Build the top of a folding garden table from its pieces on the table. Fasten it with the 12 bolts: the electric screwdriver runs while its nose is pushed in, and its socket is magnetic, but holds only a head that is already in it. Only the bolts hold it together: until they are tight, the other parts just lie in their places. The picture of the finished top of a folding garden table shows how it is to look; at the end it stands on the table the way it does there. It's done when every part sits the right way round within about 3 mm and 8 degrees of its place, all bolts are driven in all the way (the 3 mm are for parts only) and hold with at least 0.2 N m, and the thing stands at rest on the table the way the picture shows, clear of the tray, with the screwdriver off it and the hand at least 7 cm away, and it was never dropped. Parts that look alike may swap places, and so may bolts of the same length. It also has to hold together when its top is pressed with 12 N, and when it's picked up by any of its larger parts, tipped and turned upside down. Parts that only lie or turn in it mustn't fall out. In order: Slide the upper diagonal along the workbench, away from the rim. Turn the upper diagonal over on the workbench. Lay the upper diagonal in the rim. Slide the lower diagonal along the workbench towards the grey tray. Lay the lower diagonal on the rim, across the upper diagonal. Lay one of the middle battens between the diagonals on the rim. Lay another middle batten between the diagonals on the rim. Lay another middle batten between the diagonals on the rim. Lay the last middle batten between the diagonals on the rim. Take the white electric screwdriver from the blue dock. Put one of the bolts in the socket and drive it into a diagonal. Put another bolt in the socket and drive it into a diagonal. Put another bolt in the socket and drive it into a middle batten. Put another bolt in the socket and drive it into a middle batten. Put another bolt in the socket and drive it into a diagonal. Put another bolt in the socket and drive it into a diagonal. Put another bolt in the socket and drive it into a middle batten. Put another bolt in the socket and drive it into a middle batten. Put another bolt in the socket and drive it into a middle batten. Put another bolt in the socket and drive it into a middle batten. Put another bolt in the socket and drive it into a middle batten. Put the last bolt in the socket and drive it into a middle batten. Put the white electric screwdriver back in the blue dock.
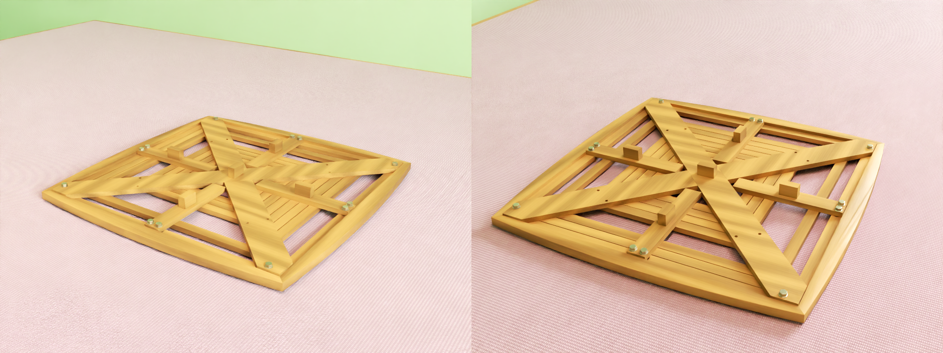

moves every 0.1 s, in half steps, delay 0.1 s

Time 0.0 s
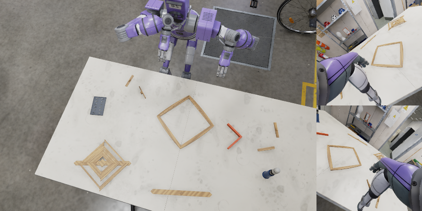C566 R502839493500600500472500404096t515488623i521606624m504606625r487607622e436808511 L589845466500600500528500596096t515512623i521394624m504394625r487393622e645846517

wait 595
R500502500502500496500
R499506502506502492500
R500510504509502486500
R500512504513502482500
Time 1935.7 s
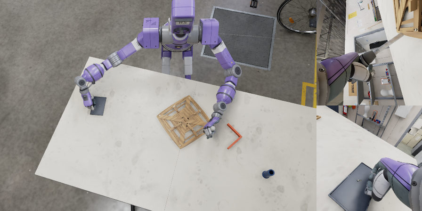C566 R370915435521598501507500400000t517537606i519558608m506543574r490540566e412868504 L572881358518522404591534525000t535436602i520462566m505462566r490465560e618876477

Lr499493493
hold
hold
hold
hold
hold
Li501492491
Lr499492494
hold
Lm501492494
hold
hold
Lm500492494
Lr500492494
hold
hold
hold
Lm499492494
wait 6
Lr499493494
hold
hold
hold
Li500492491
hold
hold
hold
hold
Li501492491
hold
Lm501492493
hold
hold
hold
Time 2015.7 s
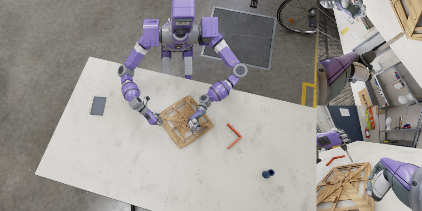C566 R495897399562576518529499404000t517536607i518558608m506543574r490541566e433877480 L550869363520502402598504520000t535436602i520461567m505462566r490465560e620847461

R541506493497496512500 L532534480508494488500m501493493e496490494
R531506495498496510500 L515536492504496495500
R521502497499496506500 L505530498
R510500498 L500520500
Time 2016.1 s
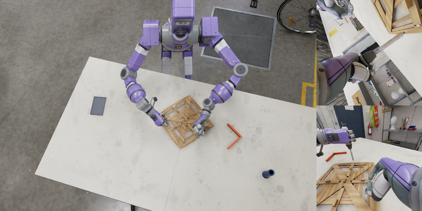C566 R503899397555582518532500405000t517536607i518558608m506543574r490541566e436877476 L556876359524504403597495524000t535436602i520461567m506462566r490465560e619847460

R504500502
hold
Lm500492494
hold
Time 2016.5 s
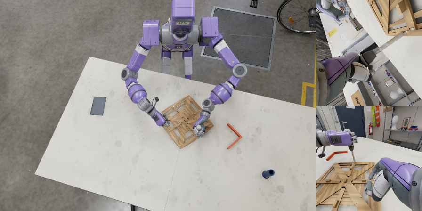C566 R504899397555582519532500405000t517536607i518558608m506543574r490541566e437877476 L556878359525504403597496524000t535436602i520461567m506462566r490465560e619848460

hold
hold
Li501492490m499492493
hold
hold
hold
hold
Lm500492494
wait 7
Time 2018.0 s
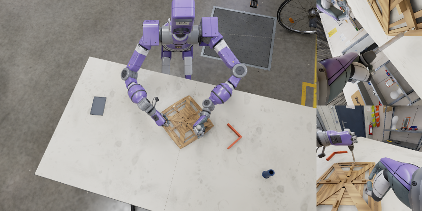C566 R504899397555582519532500405000t517536607i518558608m506543574r490541566e437877476 L556878359525504403597496524000t535436602i520461567m505462566r490465560e619848460

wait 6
Li501492491
Lm501492494
hold
hold
hold
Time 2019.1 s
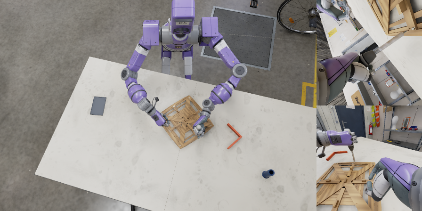C566 R504899397555582519532500405000t517536607i518558608m506543574r490541566e437877476 L556878359525504403597496524000t535436602i520461567m506462566r490465560e619848460

hold
hold
hold
Lm499493493
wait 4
Li500492491m500492494
hold
hold
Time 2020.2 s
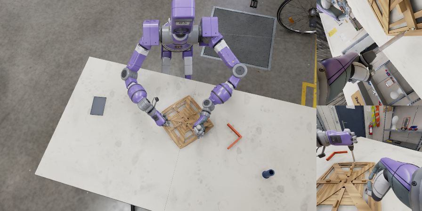C566 R504899397555582519532500405000t517536607i518558608m506543574r490541566e437877476 L556878359525504403597496524000t535436602i520461567m505462566r490465560e619848460

hold
hold
hold
hold
Li501492491
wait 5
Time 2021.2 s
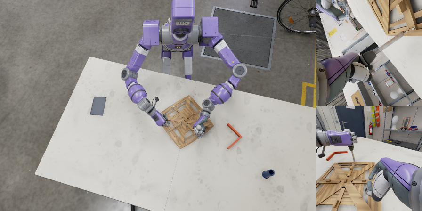C566 R504899397555582519532500405000t517536607i518558608m506543574r490541566e437877476 L556878359525504403597496524000t535436602i520461567m505462566r490465560e619848460

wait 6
Lm501492494
hold
hold
hold
L503500504
L504502506i501492491
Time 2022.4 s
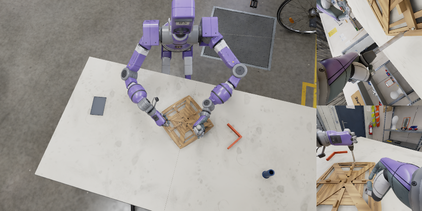C566 R504899397555582519532500405000t517536607i518558608m506543574r490541566e437877476 L556878359524504403597496524000t535436602i520461567m506462566r490465560e619848460

L504504506m499492493
hold
hold
L500498500
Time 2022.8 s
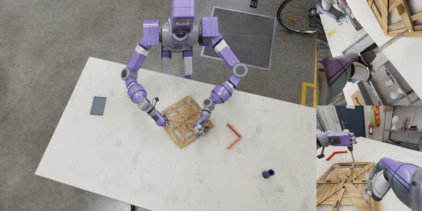C566 R504899397555582519532500405000t517536607i518558608m506543574r490541566e437877476 L557878360525504403597496524000t535436602i520461567m505462566r490465560e620848461

hold
hold
hold
hold
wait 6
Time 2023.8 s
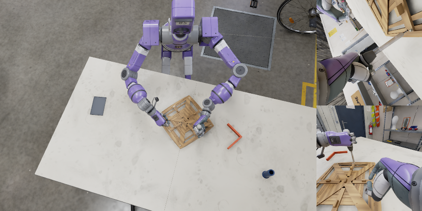C566 R504899397555582519532500405000t517536607i518558608m506543574r490541566e437877476 L557878360525504403597496524000t535436602i520461567m505462566r490465560e620848461

hold
Lm501492494
hold
hold
hold
hold
Lm500492494
hold
hold
Lm499492493
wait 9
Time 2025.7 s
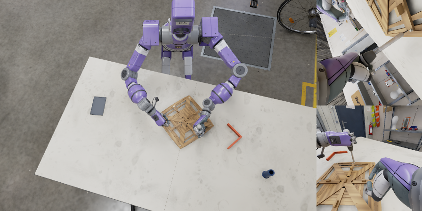C566 R504899397555582519532500405000t517536607i518558608m506543574r490541566e437877476 L557878360525504403597496524000t535436602i520461567m505462566r490465560e620848461

hold
Lm500492494
hold
Li501492490
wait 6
Lm501492493
hold
hold
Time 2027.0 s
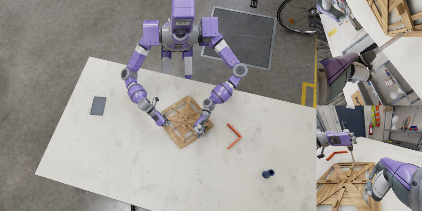C566 R504899397555582519532500405000t517536607i518558608m506543574r490541566e437877476 L557878360525504403597496524000t535436602i520462566m506462566r490465560e620848461

hold
Lm500492494
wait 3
Lm499492494
hold
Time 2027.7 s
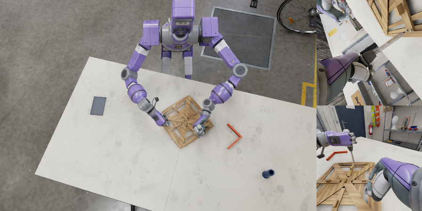C566 R504899397555582519532500405000t517536607i518558608m506543574r490541566e437877476 L557878360525504403597496524000t535436602i520462566m505462566r490465560e620848461

Li500492491
hold
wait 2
Li501492491
hold
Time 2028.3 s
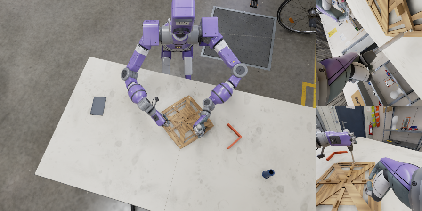C566 R504899397555582519532500405000t517536607i518558608m506543574r490541566e437877476 L557878360525504403597496524000t535436602i520461567m505462566r490465560e620848461

hold
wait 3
L500500500m501493493
L501504498
L501506498
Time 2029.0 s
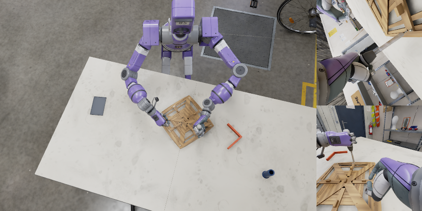C566 R504899397555582519532500405000t517536607i518558608m506543574r490541566e437877476 L557878360525504403597496524000t535436602i520461567m506462566r490465560e620848461

L500508500
L500506500
L500508500m500492494
L500498500
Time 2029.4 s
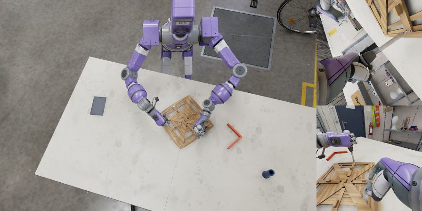C566 R504899398555582519532500405000t517536607i518558608m506543574r490541566e437877476 L557879359525504403597496524000t535436602i520462567m506463566r490465560e619849461

L499498502
Li501492491
hold
Lm499492494
hold
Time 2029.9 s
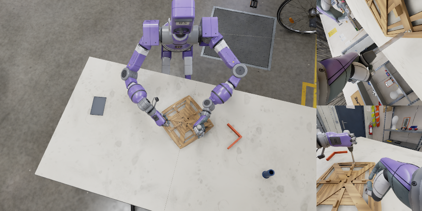C566 R504899397555582519532500405000t517536607i518558608m506543574r490541566e437877476 L557879359525504403597496524000t535436602i520461567m505462566r490465560e619849461

hold
hold
hold
hold
hold
hold
hold
Lm500492493
hold
hold
hold
Lm501492494
hold
hold
hold
hold
hold
hold
Lm499492493
hold
hold
hold
hold
hold
hold
hold
Lm500492494
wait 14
Lm501492493
hold
hold
hold
hold
Lm500492494
hold
Lm499492494
hold
hold
hold
hold
hold
hold
hold
hold
hold
hold
hold
L500500500
L498500499
L498502499
L500504500
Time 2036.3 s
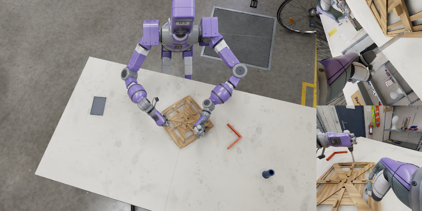C566 R504899397555582519532500405000t517536607i518558608m506543574r490541566e437877476 L557879359525504403597496524000t535436602i520461567m505462566r490465560e619849461

L502506501m501493493
L500506500
L499508502
L499508502
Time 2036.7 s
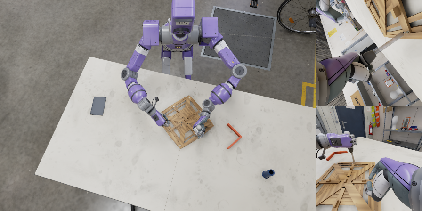C566 R504899397555582519532500405000t517536607i518558608m506543574r490541566e437877476 L557881359525504403597496524000t535436602i520461567m506463566r490465560e619851461

hold
L500500500m500492494
hold
hold
Lm499492494
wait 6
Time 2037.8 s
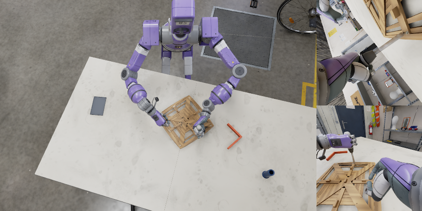C566 R504899397555582519532500405000t517536607i518558608m506543574r490541566e437877476 L557881359525504403597496524000t535436602i520461567m505462566r490465560e619851461

hold
hold
hold
Lm500492493
hold
hold
hold
Li500492491m501492494
hold
hold
hold
Li501492491
hold
hold
Lm500492493
hold
Lm499492493
hold
hold
hold
hold
hold
hold
Lm500492494
hold
hold
hold
hold
hold
Li501492491
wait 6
Lm501492493
hold
hold
hold
hold
Lm500492494
hold
hold
hold
Lm499492494
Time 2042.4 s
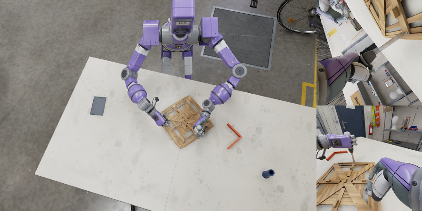C566 R504899397555582519532500405000t517536607i518558608m506543574r490541566e437877476 L557881359525504403597496524000t535436602i520461567m505463566r490465560e619851461

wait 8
Lm500493493
L500502500
L500506500
L500508500
hold
L500508500
L500508500
L500508500m501492494
L500510500
hold
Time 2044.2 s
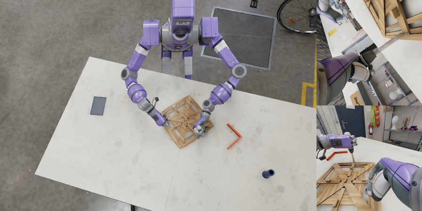C566 R504899398555582519532500405000t517536607i518558608m506543574r490541566e437877476 L557881359525505403597496524000t535436602i520461567m506462566r490465560e619851461

hold
hold
Lm500492494
hold
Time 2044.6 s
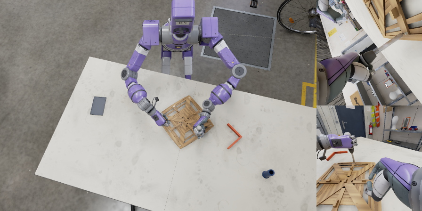C566 R504899398555582519532500405000t517536607i518558608m506543574r490541566e437877476 L557882359524505403597496524000t535436602i520461567m506462566r490465560e619851461

L500510500
hold
hold
hold
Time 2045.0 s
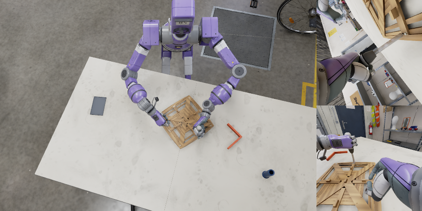C566 R504899398555582519532500405000t517536607i518558608m506543574r490541566e437877476 L557882359524505403597496524000t535436602i520461567m506462566r490465560e619851461

hold
Lm499492494
hold
hold
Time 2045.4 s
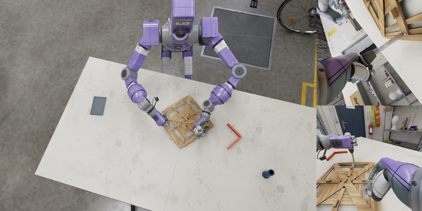C566 R504899398555582519532500405000t517536607i518558608m506543574r490541566e437877476 L557882359524505403597496524000t535436602i520461567m506462566r490465560e619851461

hold
hold
hold
Le488618549
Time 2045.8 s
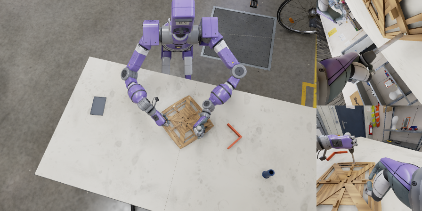C566 R504899398555582519532500405000t517536607i518558608m506543574r490541566e437877476 L557882359524505403597496524000t535436602i520461567m505462566r490465560e619851461

Lm501492493
L510510502
hold
hold
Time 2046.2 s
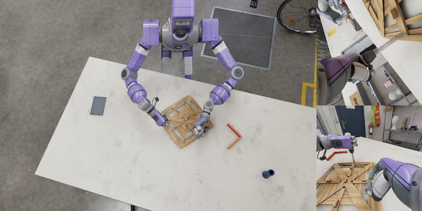C566 R504899398555582519532500405000t517536607i518558608m506543574r490541566e437877476 L557882359524506403597495524000t535436602i520461567m506462566r490465560e617865466

hold
hold
hold
L500510500
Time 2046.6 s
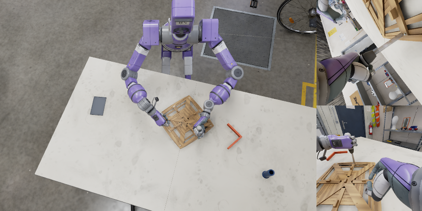C566 R504899398555582519532500405000t517536607i518558608m506543574r490541566e437877476 L557882359525505403597496524000t535436602i520461567m506462566r490465560e617865467

hold
Lm500492494
hold
hold
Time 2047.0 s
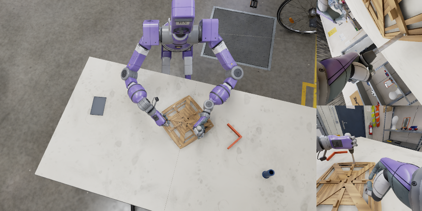C566 R504899398555582519532500405000t517536607i518558608m506543574r490541566e437877476 L557882359525505403597496524000t535436602i520462567m506462566r490465560e617865467

hold
hold
L500510500
hold
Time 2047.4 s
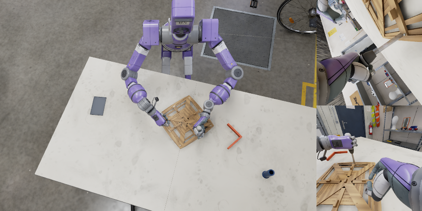C566 R504899398555582519532500405000t517536607i518558608m506543574r490541566e437877476 L557883359525505403597496524000t535436602i520462567m506462566r490465560e617866467

hold
hold
hold
Lr500492494
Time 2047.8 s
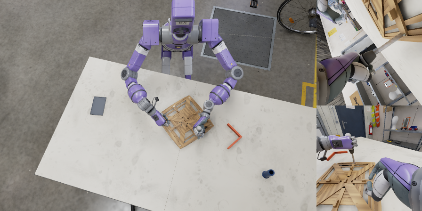C566 R504899398555582519532500405000t517536607i518558608m506543574r490541566e437877476 L557883359525505403597496524000t535436602i520462567m506462566r490465560e617866467

Lm499492494
L501508503
L501510503
hold
